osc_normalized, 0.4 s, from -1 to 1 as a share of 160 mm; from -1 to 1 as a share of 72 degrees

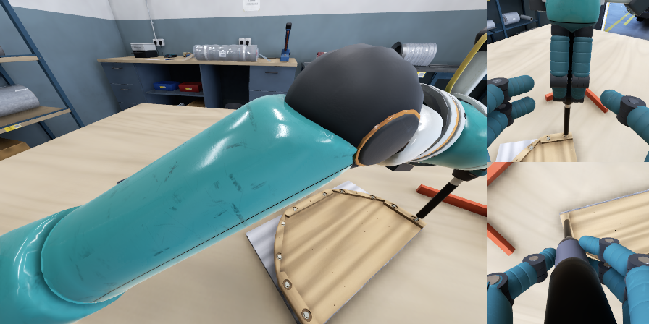R 453 -279 160, -4 6 -100, -49 87 8, 19, tips 0 -18 145, 12 18 147, -12 18 146. L 421 -219 203, 48 -84 -25, -87 -50 0, 61, tips 0 40 139, 12 -39 140, -12 -39 139. Base. Head 12 36. Camera 194 18 298, 79 16 -59, 20 -98 0

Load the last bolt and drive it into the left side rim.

[0.005, 0.007, 0.001, 0.000, 0.000, 0.000, 0.94, 0.000, 0.000, 0.000, 0.000, 0.000, 0.000, 0.000, 0.000, 0.000, 0.000, 0.000, 0.000, 0.000, 0.000, 0.000, 0.04, 0.000, 0.000, 0.000, 0.000, 0.000, 0.000, 0.000, 0.000, 0.000, 0.000, 0.000, 0.000, 0.000, 0.000]
